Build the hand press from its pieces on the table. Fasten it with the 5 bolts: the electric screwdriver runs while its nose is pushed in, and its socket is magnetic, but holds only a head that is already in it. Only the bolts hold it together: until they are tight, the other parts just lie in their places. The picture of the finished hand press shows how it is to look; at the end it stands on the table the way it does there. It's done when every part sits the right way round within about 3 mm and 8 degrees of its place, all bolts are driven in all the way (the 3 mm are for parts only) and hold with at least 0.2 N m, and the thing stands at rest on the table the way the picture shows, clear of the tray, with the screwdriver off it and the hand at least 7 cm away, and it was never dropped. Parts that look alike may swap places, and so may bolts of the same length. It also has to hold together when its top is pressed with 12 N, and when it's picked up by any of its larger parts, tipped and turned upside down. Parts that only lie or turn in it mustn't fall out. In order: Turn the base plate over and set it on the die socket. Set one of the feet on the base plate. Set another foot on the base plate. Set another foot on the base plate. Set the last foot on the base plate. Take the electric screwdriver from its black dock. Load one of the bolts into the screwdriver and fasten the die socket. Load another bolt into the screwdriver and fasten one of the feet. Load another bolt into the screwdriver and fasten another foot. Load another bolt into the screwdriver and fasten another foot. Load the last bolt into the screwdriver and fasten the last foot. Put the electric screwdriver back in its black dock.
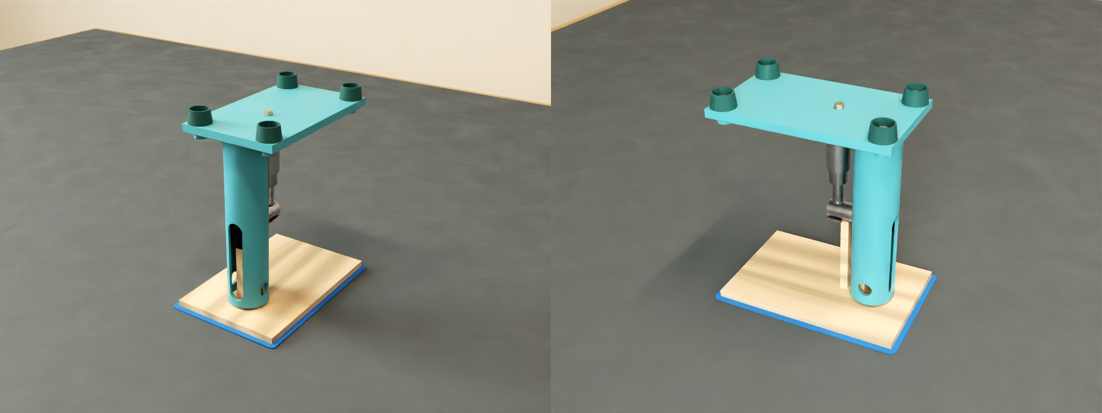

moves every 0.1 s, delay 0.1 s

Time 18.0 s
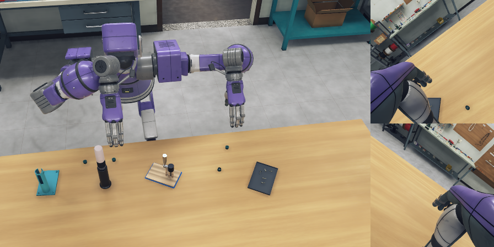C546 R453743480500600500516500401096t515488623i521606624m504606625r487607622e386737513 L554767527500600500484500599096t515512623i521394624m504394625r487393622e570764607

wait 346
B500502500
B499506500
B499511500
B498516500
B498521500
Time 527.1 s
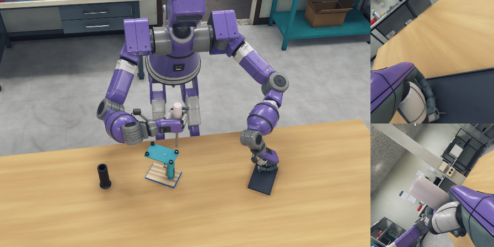C546 R510753518553496585585498447000t535563603i520537569m506536569r491532563e432789549 L598837511492600499401492488000t518460604i519446605m506456570r490460563e607772576

L500502500t500500501i500500501m500500497r500500497
Li500501501r500499498
L500502500t500499500m500499498
Li500500501r500499499
Rm499510489 Lt500499500r500499500
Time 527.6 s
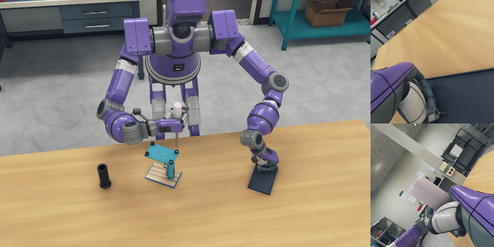C546 R510753519553496585585498447000t535563603i520537569m506536569r491532563e432789549 L599837511492600499401492488000t518461605i519446606m506455566r490459559e607772576

Ri501509487 L501502500t500497499i500501501m500501501r500500501
L502503500
Rr500509492 L504502499
Rm500510488 L505502499m500500501
L505502499t501496498
L505502500500500499500
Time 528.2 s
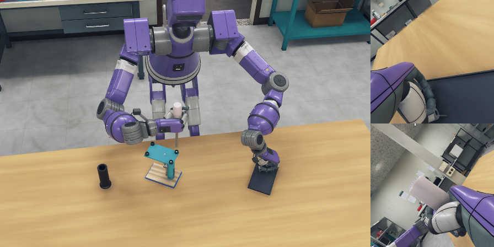C546 R510753519553496585585498447000t535563603i520537569m505536569r491532563e432789549 L600837511492600499401492488000t517461605i519447606m506456567r490459560e607772576

L506502500500500498500
Rm501510488 L505503500501500498500
L505503500501500496500
L505503500501500494500
L504502500501500495500t501495497
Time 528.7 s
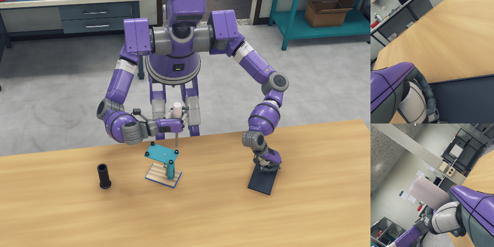C546 R510753519553496585585498447000t535563603i520537569m506536569r491532563e432789549 L602837511496600499401496488000t518461606i519447606m507456567r490459560e607772576

Rr499509492 Lt501494497i500502500m500499499r500500499
L501502500m500499498r500499498
Lt500496498
Lt500497498i500501500
Lm500501501r500501501
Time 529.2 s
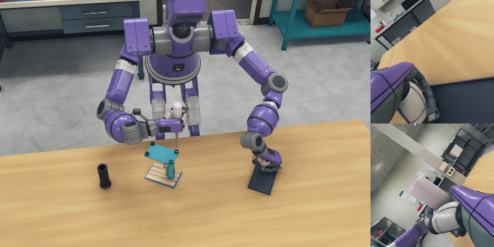C546 R510753519553496585585498447000t535563603i520537569m506536569r491532563e432789549 L603837510500600500401500488000t518460605i519447606m507455566r490458558e606772575

Lr500501502
Li500501501m500500502e467566521
Rm500510488 Lm500500501
Lt500497499i500502500
Lt500496498i500503498
L501503502500499499500t500496499i500502499m500500499r500500499
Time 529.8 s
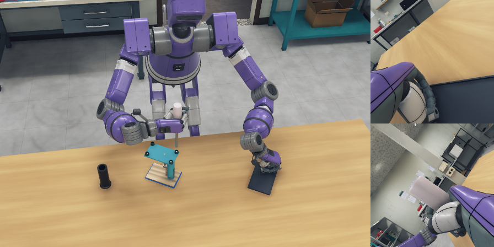C546 R510753518553496585585498447000t535563603i520537569m506536569r491532563e432789549 L603837510500600500401500489000t518460604i519446607m507456567r490459560e598788580

hold
Lt500497499
Lm500500501r500500501
R504498501 L501500501501501501500
R509497503r499509492 L501495501501502502500
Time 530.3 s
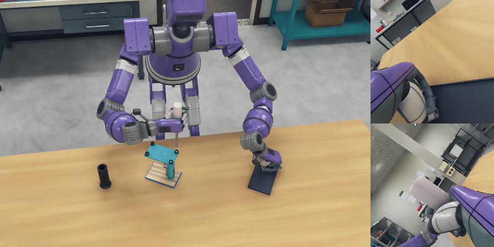C546 R510753519553496585585498447000t535563603i520537569m506536569r491532563e432789549 L603837510501600499401500488000t518459604i519446607m507456567r490459559e598789580

R518494505500499500500 L501490500501504505500t501498499
R527491507501498499500m499509488 L500485500502507509500t501497499i501503499
R534490509501498499500 L498486500503510514500t501496498i501504498m500500499r500500499
R538489510501498498500 L496489500504513517500t501495498m500500498r500499498
R540489510501498498500 L494492500504515519500t501494497i501505497m500499498
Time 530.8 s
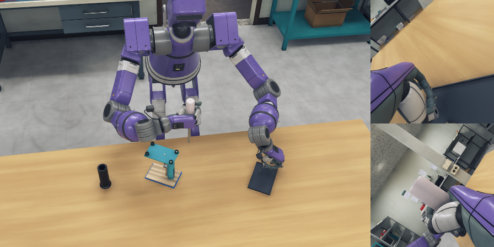C546 R523749522550493586586497450000t535563603i520537569m505536569r491532563e439789547 L602832511484599505401484501000t518459605i519446607m507456567r490458559e602786582

R540489510502498499500 L493493500503515519500i501506497m500499498r500499498
R540488511502499499500i502509487m500510488e524496493 L492494501502515519500m500499498
R539487511501499498500 L491494501500515519500m500500498r500499498
R537488510501498498500m501510488 L491493500499514520500
R536490509501498499500 L490493500499514521500e505495503
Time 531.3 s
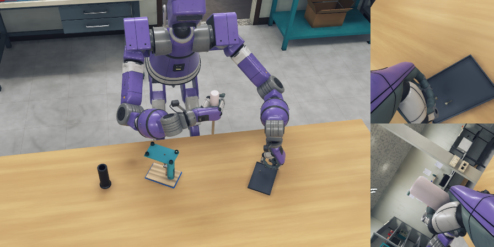C546 R545742528546489588588496453000t535563603i520537569m505536569r491532563e453788543 L596828511454587517417451526000t518459605i520447608m507455563r490457556e606784584

R528493507501499499500 L490493501498514520500
R518494505 L490493501497513520500
R509497503 L490494502495512521500
R503499501 L489494502494512521500
L489494502493511521500
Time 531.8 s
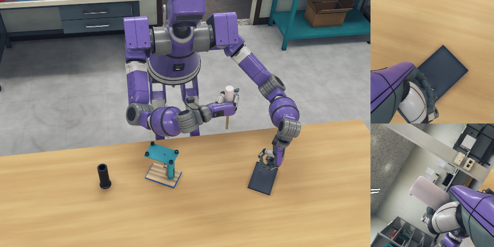C546 R556739530544486589589495455000t535563603i520537569m506536569r491532563e464786542 L590823512430566527450427547000t518459605i520447608m507455563r490457556e607783586

L488493502492510521500
L487493502491509520500
L487493502490507520500
L487493502488506521500
L487493503487504521500
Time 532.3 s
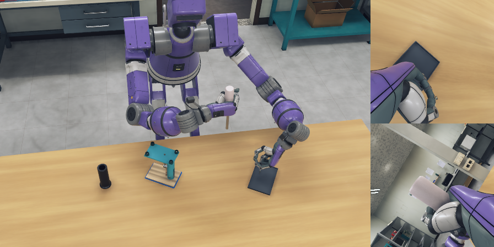C546 R556739530545486588589495454000t535563603i520537569m506536569r491532563e464786542 L582819513415541532488425565000t518459605i520447607m507455563r490457556e605787587

L486493503486502520500
L485493503486501519500
L484492504485499519500
L484491505484496518500
L484491505484494517500
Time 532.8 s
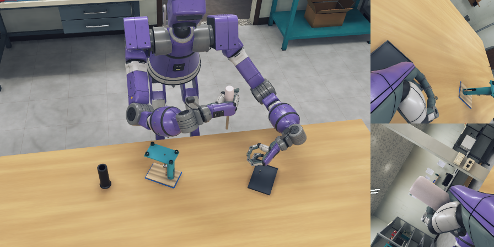C546 R556739530545486588589495454000t535563603i520537569m506536569r491532563e464786542 L574813515405516526513446583000t518459605i520447607m507455563r490457556e601795593

Rm500510488 L484491505484492516500
Ri501509487 L484491504484489515500
L484491505484487514500
L484491506485485512500
L483491506485483510500
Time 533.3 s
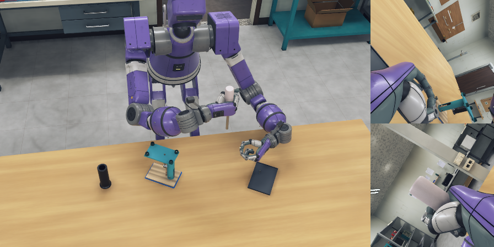C546 R556739530545486588589495454000t535563603i520537569m505536569r491532563e464786542 L566808517400495505506477597000t518459606i520447607m507455563r490457556e590808605

L483491505487482508500
L482491505489480507500e461516531
L482491506490478505500e466512536
L483490506491477503500e472507537
L484490506493478501500e476503534
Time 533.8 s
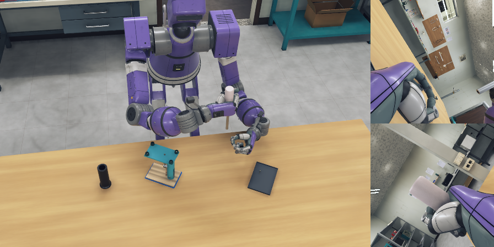C546 R556740530545486588589495454000t535563603i520537569m505536569r491532563e464786542 L557802518406482472471498596000t518459606i520447607m507455563r490457556e570818623

L484491506494479500500e478500531
L487493505496484500500e483499522
L491495503498489500500
L496497501499494500500e494500506
hold
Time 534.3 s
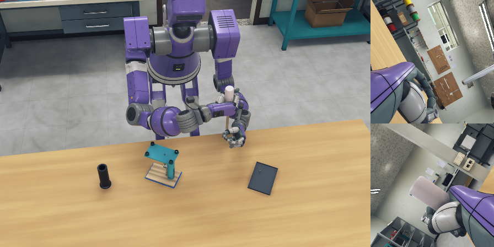C546 R556739530545486588589495454000t535563603i520537569m505536569r491532563e464786542 L551798520418479447444506583000t518459606i520447607m507455563r490457556e560818637

hold
Rm500510489
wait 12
Lt502494496
hold
hold
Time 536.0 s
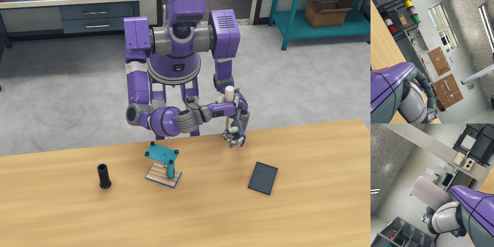C546 R556739530545486588589495454000t535563603i520537569m505536569r491532563e464786542 L551798520419478446444506582000t518459606i520447607m507455563r490457556e560818637

Ri502509487
hold
Rm500510488
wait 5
L500500500500501500500
L500499500501503500500
L500497500502507499500e525496498
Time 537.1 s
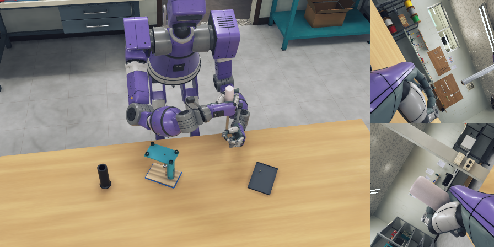C546 R556739530545486588589495454000t535563603i520537569m505536569r491532563e464786542 L551798520418478446444506583000t519459606i520447607m507455563r490457556e560818637

L501494500503513499500
L502492499504518499500
L502490498505522498500
Ri501509487 L501489498506523498500
Rr500509492 L502488498506523498500
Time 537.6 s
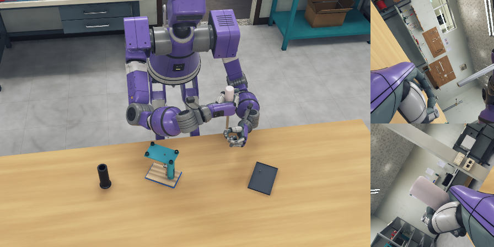C546 R556739530545486588589495454000t535563603i520537569m505536569r491532563e464786542 L551795520407483469468501595000t519459606i520447607m507455563r490457556e579814631

L502488499506523498500
L502488499505520498500
L501488499504516498500t501493496
L500490499502510499500
L499493499501504499500
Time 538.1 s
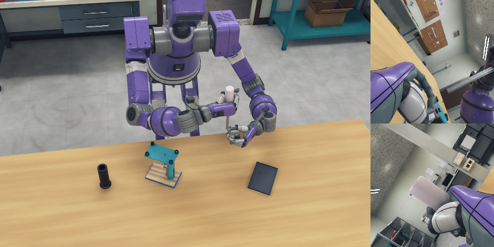C546 R556739530545486588589495454000t535563603i520537569m505536569r491532563e464786542 L551788521401487505506491599000t519459606i520447607m507455563r490457556e595807616

hold
hold
hold
hold
hold
hold
Rr499509491
hold
hold
hold
hold
Rr499509492
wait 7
Ri502509487
hold
hold
L500499500
L500498499
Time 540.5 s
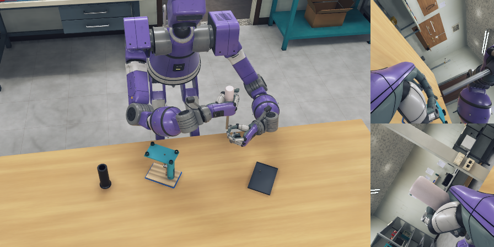C546 R556739530545486588589495454000t535563603i520537569m505536569r491532563e464786542 L551787520401488508509491599000t519459606i520447607m507455563r490457556e596806614

L499496498
L498496497
L498496498t500493496
L499497499
L500497500
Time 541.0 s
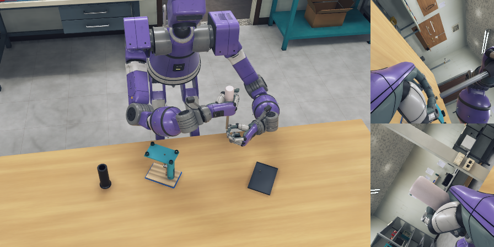C546 R556739530545486588589495454000t535563603i520537569m505536569r491532563e464786542 L550785519401488508509491599000t519459606i520447607m507455563r490457556e596805613

L500497500
hold
L500498500
Ri501509487 L499498500500498500500
L499499500500493499500
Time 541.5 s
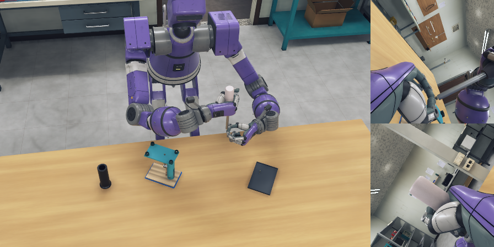C546 R556739530545486588589495454000t535563603i520537569m505536569r491532563e464786542 L550784519401488508509490599000t518459606i520447607m507455563r490457556e597805613

Rm501510488 L500500501500489499500e502501518
L500499501499487499500
L500499501499487499500
L499500501499487499500t502494496
L499500501499487499500
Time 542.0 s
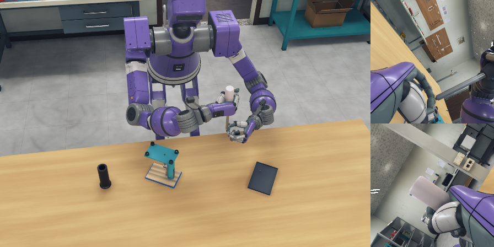C546 R556739530545486588589495454000t535563603i520537569m506536569r491532563e464786542 L550783519401490489490491599000t518459606i520447607m507455563r490457556e597806621

L500500501499487499500
L500500501499488500500
L500499501499493500500
Rm500510488
hold
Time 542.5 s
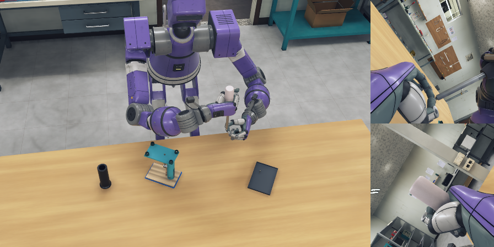C546 R556739530545486588589495454000t535563603i520537569m506536569r491532563e464786542 L550783519405491469470493595000t518459606i520447607m507455563r490457556e597806629

hold
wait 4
Rr499510493
Rm500510488 L499500500500501500500
L499500499501505501500
L500500499501510501500
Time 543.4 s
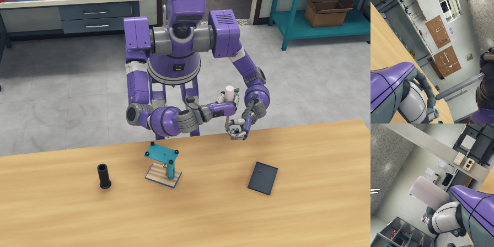C546 R556739530545487588589495454000t535563603i520537569m506536569r491533563e464786542 L550783519405490471471493596000t518459606i520447607m507455563r490457556e596806628

L500500499501513501500
L500499499501514501500
Rr500509492 L500500500501514501500
L500500500501513501500
L500500499501513501500
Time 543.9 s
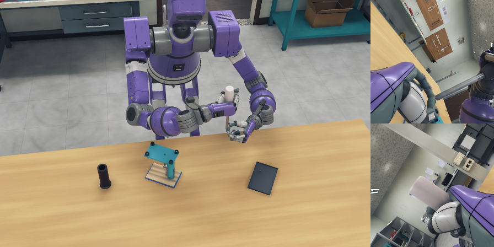C546 R556740530545487588589495454000t535563603i520537569m506536569r491533563e464786542 L550783519401488494495491599000t519459606i520447607m507455563r490457556e597806620

Ri502509487 L500500499500512500500
Rr499509492 L500500499500508500500
L500499500
hold
hold
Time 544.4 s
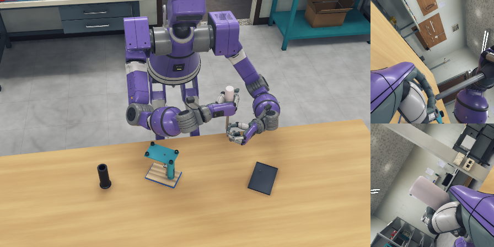C546 R556739530545486588589495454000t535563603i520537569m506536569r491532563e464786542 L550783519401488508509490599000t519459606i520447607m507455563r490457556e598804613

R500500500500500500500
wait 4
Rm499510488
Ri501509487
hold
hold
Rm500510488r499509491
hold
hold
hold
Rm501510488
hold
Rr499509492 Li500504498
hold
Lt501493496
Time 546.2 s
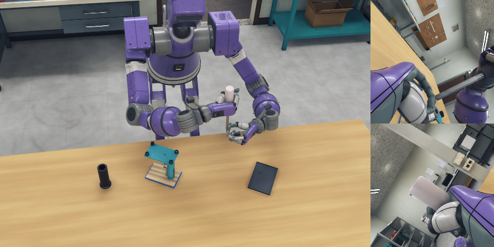C546 R556739530545486588589495454000t535563603i520537569m506536569r491532563e464786542 L550783519401488508509490599000t518459606i519447607m507455563r490457556e598804613

L500500500
R500499501
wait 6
Rm500510489
hold
hold
hold
Rr500509492
Lt501493495
hold
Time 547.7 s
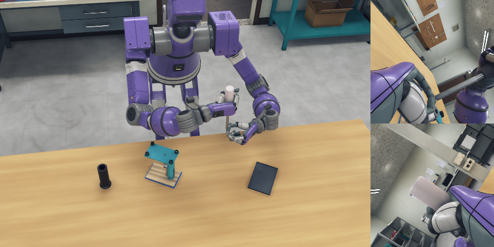C546 R556739530545486588589495454000t535563603i520537569m506536569r491532563e464786542 L550783519401488508509490599000t518459606i519447607m507455563r490457556e598804613

Ri502509487
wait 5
Rr499509492
hold
hold
hold
hold
Lt500493495
hold
hold
hold
Ri501509487
hold
hold
Lt501494496
Rr499509493 Lt500497498i500502499
Lt500501500i500499500
hold
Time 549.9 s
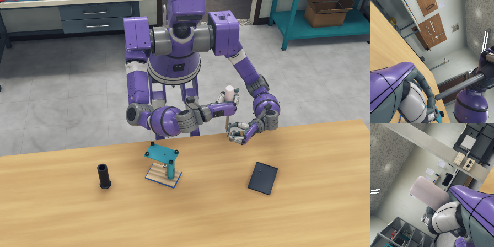C546 R556739530545486588589495454000t535563603i520537569m505536569r491532563e464786542 L550783519401488508509490599000t518459606i519447607m507455563r490457556e598804613

Lt500502500i500498500
Lt500503500i500497500
Lt500504500i499496500
Rm499509488r499509492 L500500500t500504500
Li500497500m500501504r500502504
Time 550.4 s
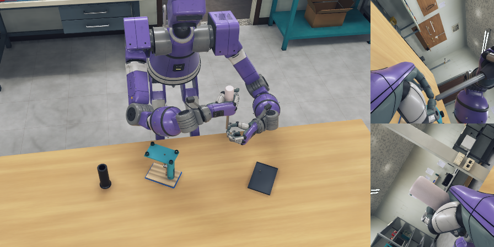C546 R556739531545486588589495454000t535563603i520537569m505536569r491533563e464786542 L550783519401488508509490599000t518463606i519444607m507455563r490457556e598804613

Li500498500m500500506r500501505
Lm500500506r500501505
R496500500m500510488 L503500500t500501501m500500506r500501505
R491501500 L507501499499501499500i500500501m500501505r500501504
R481503499499500501500 L512502499497502495500r500501504
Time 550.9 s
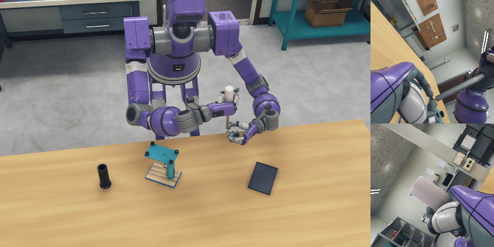C546 R555739531545486588589495454000t535563603i520537569m505536569r491533563e463786542 L551783519401488508509490599003t518465606i519441607m507456570r490458562e598804613

R471504499498499501500m501510488 L515502498494503491500
R464505499498499501500 L512502498491504486500
R460506499498500502500e468504504 L507501497489505483500m499500501
R458505499 L501502497488506481500
R458505500498499501500 L496503497487507480500
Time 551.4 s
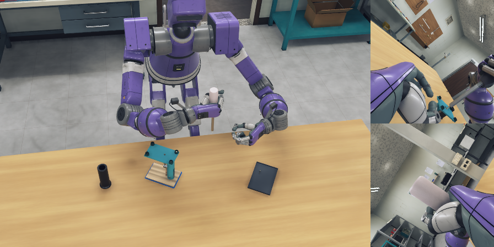C546 R539742530545488588589496454000t535563603i520537569m506536569r491533563e451789544 L556785518401508515515501599003t518466607i519441608m506457574r490459566e602800607

R458505500498499501500i502509487 L493503497487507480500
R458505499498499501500 L492503498487506480500
R457505499498499501500r500509491 L492503498487506480500
R456505500498499502500e470497510 L492504498487507480500
R458506500498499502500 L491504498487507481500
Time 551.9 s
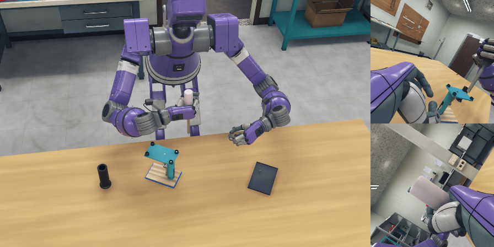C546 R516745530545491589589497454000t535563603i520537569m506536569r491532563e435791549 L554788517414548519530516594003t518466607i519441608m506457574r490459566e605795600

R459506499497499501500 L491504498487506481500
R458507500 L491504498488506481500
R458506500498499501500 L492504498489506482500
R462508500r499509492 L493504499491504486500
R470510499498499501500 L496503500494503491500
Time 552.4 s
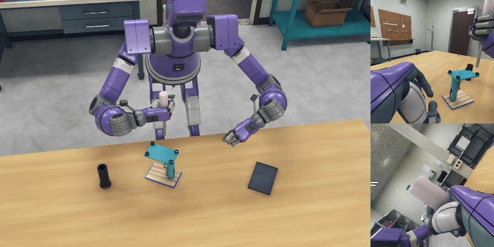C546 R494749530545494589589497455000t535563603i520537569m506536568r491532563e421790556 L550792516439578514548523585003t518466607i519441608m506457574r490459566e607790595

R480511499 L498501500497502495500
R489509499499499501500
R495506500 L500500500
R499502500i501509487
hold
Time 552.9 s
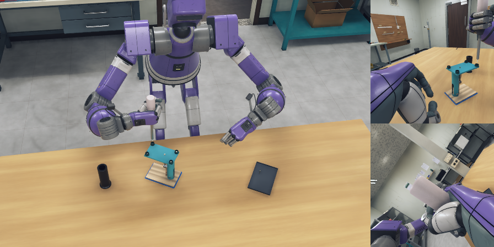C546 R484754530545496589589498455000t535563603i520537569m506536568r491532563e416790560 L549793515446584511552523582003t518466607i519441608m506457574r490459566e607789594

hold
Rm499510488
hold
hold
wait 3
Rm500510488
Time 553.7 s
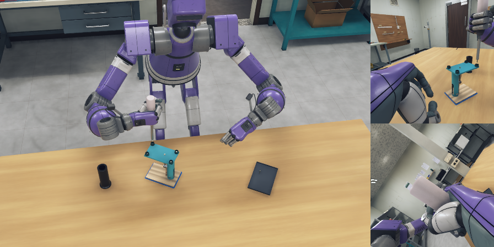C546 R484754529544496590590498456000t535563603i520537569m505536568r491532563e417790560 L549793515446584511552523582003t518466607i519441608m506457574r490459566e607789594

hold
hold
Rm501510489
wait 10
Rm500510488
hold
hold
hold
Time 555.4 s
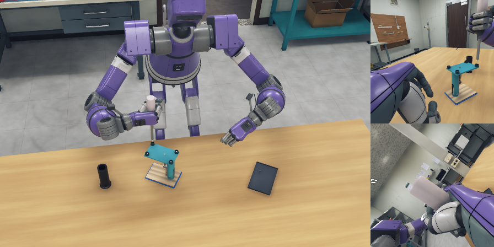C546 R484754529544496590590498456000t535563603i520537569m506536568r491532563e417790560 L549793515446584511552523582003t518466607i519441608m506457574r490459566e607789594

hold
hold
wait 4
Ri502509487m499510489
hold
hold
